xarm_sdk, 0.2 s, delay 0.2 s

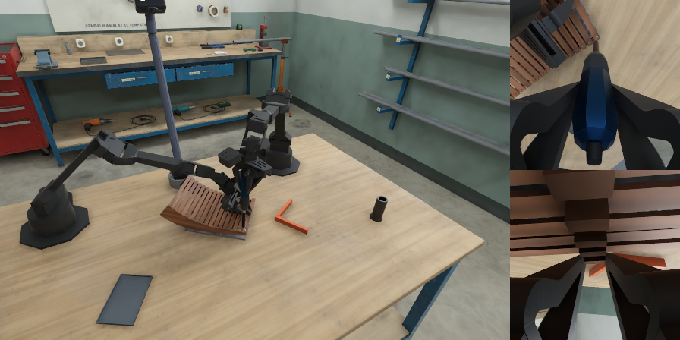R 348 148 51, 45 54 -71, -77 64 0, 17. L 419 88 216, 6 -21 -98, 96 27 0, 27. Camera 1048 -253 751, -72 43 -54, 49 87 4
right.set_servo_cartesian([348.4, 147.6, 51.2, -179.7, 44.8, -129.6])
right.set_gripper_position(217)
left.set_servo_cartesian([418.8, 87.9, 215.7, 180.0, 12.8, 105.9])
left.set_gripper_position(352)

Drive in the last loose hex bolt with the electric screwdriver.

right.set_servo_cartesian([348.5, 147.9, 51.3, -179.7, 44.8, -129.6])
right.set_gripper_position(88)
left.set_servo_cartesian([418.9, 87.7, 215.8, 180.0, 12.8, 105.9])
left.set_gripper_position(224)
